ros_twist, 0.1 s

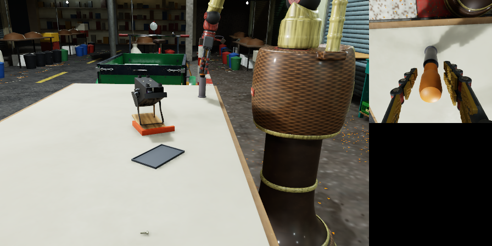R 406 -399 157, 14 -1 -99, -1 100 -1, 58. Base. Camera 455 1289 400, 3 -95 -31, -100 -3 1

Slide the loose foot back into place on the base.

twist: {linear: {x: -0.008, y: 0.006, z: 0.094}, angular: {x: 0.00, y: 0.00, z: 0.00}}
gripper: {position: 0.058}
cmd_vel: {linear: {x: 0.000, y: 0.000}, angular: {z: 0.00}}
